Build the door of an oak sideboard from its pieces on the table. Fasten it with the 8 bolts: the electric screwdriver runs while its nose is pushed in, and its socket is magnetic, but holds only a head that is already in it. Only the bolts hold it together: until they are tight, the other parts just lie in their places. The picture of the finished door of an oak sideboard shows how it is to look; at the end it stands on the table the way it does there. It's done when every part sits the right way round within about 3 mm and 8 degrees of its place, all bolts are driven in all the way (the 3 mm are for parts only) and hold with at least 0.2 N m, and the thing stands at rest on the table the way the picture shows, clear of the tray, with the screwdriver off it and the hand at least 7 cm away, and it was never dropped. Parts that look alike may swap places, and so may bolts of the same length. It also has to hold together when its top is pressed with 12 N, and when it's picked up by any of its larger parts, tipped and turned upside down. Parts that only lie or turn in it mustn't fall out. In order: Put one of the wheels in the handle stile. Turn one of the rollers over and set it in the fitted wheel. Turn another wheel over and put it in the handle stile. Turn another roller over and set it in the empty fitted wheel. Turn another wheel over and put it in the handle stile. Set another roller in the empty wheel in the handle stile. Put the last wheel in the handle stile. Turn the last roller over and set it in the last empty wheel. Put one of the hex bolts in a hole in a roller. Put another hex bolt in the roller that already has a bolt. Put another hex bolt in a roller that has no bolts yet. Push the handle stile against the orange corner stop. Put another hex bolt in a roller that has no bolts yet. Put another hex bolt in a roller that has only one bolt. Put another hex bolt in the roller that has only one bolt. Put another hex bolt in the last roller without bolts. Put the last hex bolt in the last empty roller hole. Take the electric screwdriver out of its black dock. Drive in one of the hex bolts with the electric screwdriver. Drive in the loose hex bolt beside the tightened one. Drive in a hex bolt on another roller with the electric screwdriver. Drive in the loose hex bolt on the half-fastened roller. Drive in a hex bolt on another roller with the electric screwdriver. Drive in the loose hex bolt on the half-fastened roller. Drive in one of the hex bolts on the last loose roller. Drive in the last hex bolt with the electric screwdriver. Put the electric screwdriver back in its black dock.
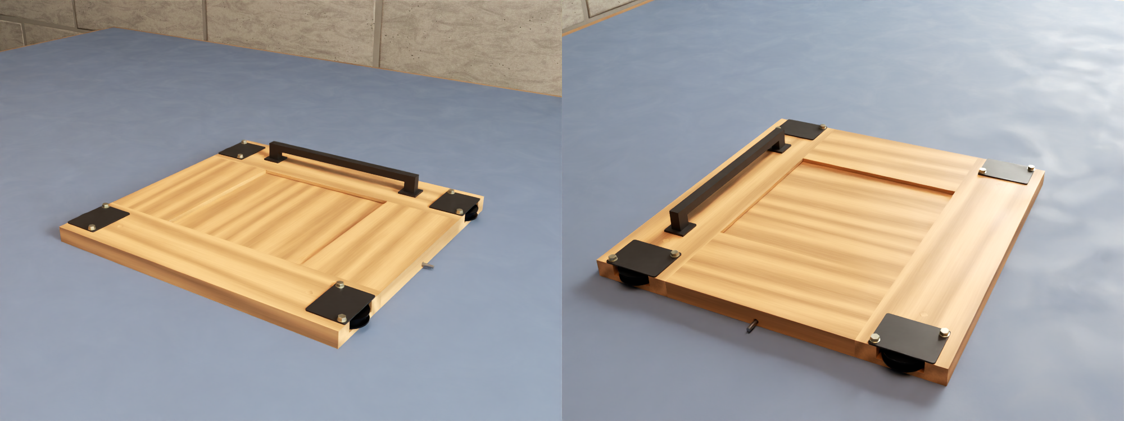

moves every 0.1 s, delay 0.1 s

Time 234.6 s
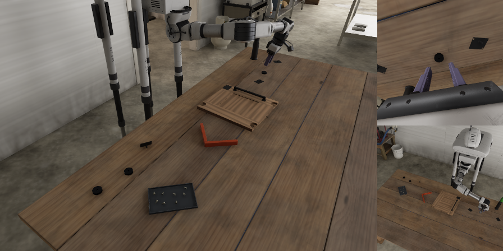C537 R617652602480597513444500417042e563584533

hold
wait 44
R499502500501500502500
R498505501504500505500
R498508502506500509500
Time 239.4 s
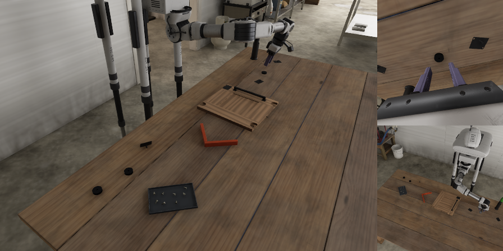C537 R617653602477596515444500417042e564586533

R497511503509500513500
R497513503510500515500
R497515503511500516500
R497514503510499515500
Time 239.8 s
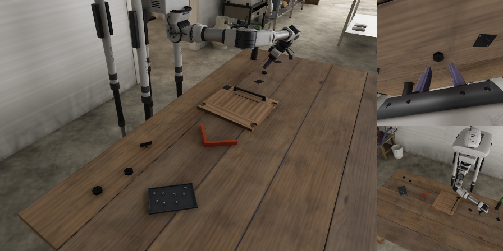C537 R616657603459587528444500417042e566596536

R497513502510500515500
R497511502508500513500
R497510502507500510500
R498509502505500507500
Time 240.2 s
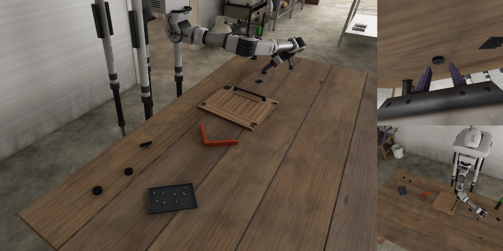C537 R615662604444573538444500417042e569605540

R499509500
R500507500
R500504500500500500500
hold
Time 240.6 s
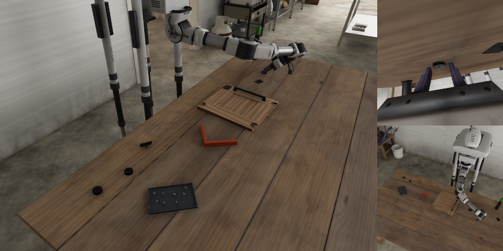C537 R615665604441571540444500417042e569608541

hold
R500500500500500500493
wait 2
R500500500500500500504
R500500500500500500504
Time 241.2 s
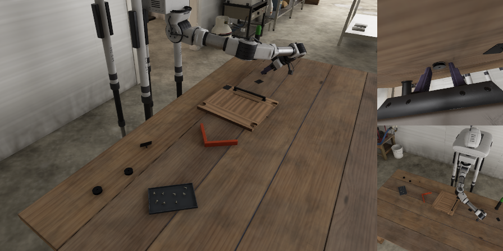C537 R614665604441571540444500417035e569608542

R500500500500500500504
R500500500500500500504
hold
R500500500500500500493
